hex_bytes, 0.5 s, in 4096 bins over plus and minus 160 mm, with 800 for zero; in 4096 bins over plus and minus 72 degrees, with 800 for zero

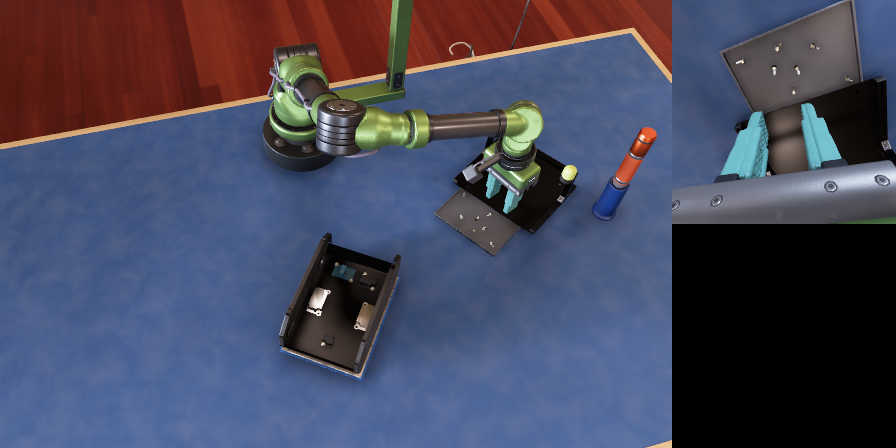R 321 1010 765, 5 100 3, -61 1 79, 35. Camera 1086, 0 82 57, 100 0 0

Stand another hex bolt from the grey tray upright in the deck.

9C891097A7F38556DFAA3
